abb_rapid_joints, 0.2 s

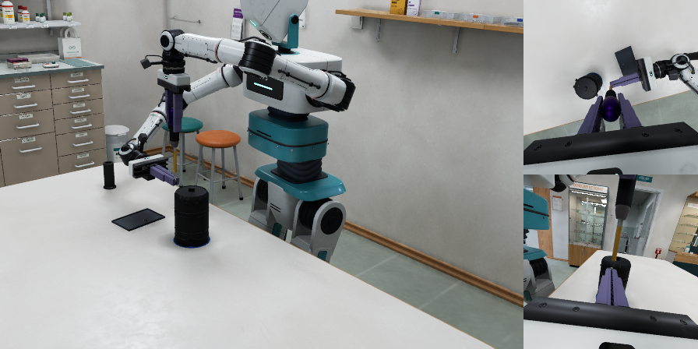R joints 54 41 -85 68 -14 70 -118, 441 -60 159, -17 98 -7, 98 17 0, 2. L joints 112 2 -95 76 -68 92 -107, 442 -50 341, 1 0 -100, 0 -100 0, 35. Torso joints 402. Base. Camera 1179 1447 805, -55 -76 -35, -82 57 4
T_ROB_R: MoveAbsJ [53.7,41.4,-85.0,68.3,-13.6,69.7,-117.8], vmax, fine, tool0;
T_ROB_R: g_MoveTo 1.8;
T_ROB_L: MoveAbsJ [112.2,2.3,-94.6,76.1,-67.6,91.8,-106.7], vmax, fine, tool0;
T_ROB_L: g_MoveTo 35.0;
Set_torso [402.1];
Set_base [0.0,0.0,0.0];

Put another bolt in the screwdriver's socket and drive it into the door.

T_ROB_R: MoveAbsJ [53.7,41.4,-85.0,68.5,-13.6,69.6,-117.8], vmax, fine, tool0;
T_ROB_R: g_MoveTo 0.0;
T_ROB_L: MoveAbsJ [111.3,2.6,-95.1,77.6,-68.3,90.7,-105.9], vmax, fine, tool0;
T_ROB_L: g_MoveTo 0.3;
Set_base [-0.1,0.0,0.0];
